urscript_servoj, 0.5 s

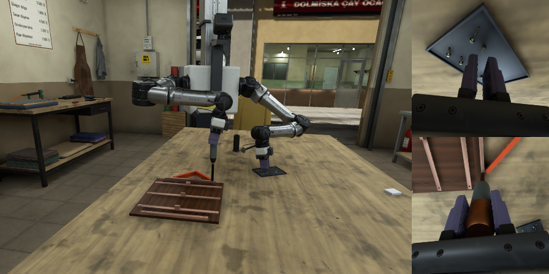R joints 88 30 -93 108 88 -98 4, 468 -120 968, -6 -20 -98, -96 28 0, 30. L joints 43 43 -74 123 42 -99 119, 385 190 795, 15 16 -98, -72 70 0, 12. Torso joints 318. Base. Camera 1402 -413 1235, -93 26 -25, 26 96 2
servoj([1.5303, 0.5295, -1.6306, 1.8851, 1.5293, -1.7095, 0.0720]) # right
rq_move(174) # right
servoj([0.7499, 0.7574, -1.2904, 2.1512, 0.7328, -1.7262, 2.0740]) # left
rq_move(224) # left
set_torso([0.318])
set_base([0.000, 0.000, 0.0000])

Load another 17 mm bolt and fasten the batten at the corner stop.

servoj([1.5251, 0.5313, -1.6337, 1.8885, 1.5207, -1.7020, 0.0740]) # right
rq_move(255) # right
servoj([0.7332, 0.7522, -1.2944, 2.1323, 0.7142, -1.7135, 2.0881]) # left
set_base([0.000, 0.000, -0.0005])
